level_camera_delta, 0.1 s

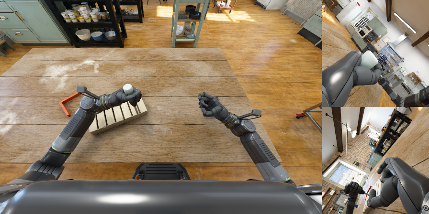R 171 400 271, -98 -21 -6, -6 0 100, 30, tips 16 16 107, 16 78 107, 6 44 74, -10 40 66, -21 39 59. L -76 339 249, 86 -9 -50, -48 15 -86, 0, tips 35 -63 103, 20 -37 69, 5 -35 69, -9 -31 64, -22 -30 62. Base. Head 0 53. Camera 1325, 0 85 53, 100 0 0

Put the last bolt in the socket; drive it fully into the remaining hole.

R500500500500500500499t499500500i500500500m500500500r500500500l501500500 L501503499499500499500t499498499i501491487m499489490r499488489l500489485 B500500500
